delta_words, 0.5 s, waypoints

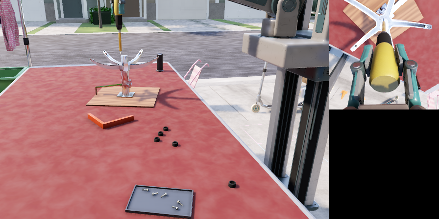R -201 59 1333, -1 100 -1, -75 0 66, 34. Base. Camera 456, 0 36 93, 100 0 0

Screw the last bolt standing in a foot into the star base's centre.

R left 4 down 7 away 5 tipaway 0 close 14
